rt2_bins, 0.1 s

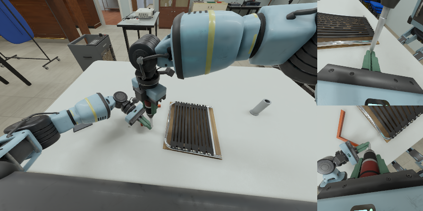R 453 64 208, -3 3 -100, -60 -80 0, 37. L 461 74 47, -45 -80 -40, -87 49 1, 1. Base. Head 5 50. Camera 197 7 532, 64 5 -76, 8 -100 0

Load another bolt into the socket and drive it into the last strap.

0 128 128 128 128 128 114 197 128 128 128 128 128 128 255 128 128 128 128 128
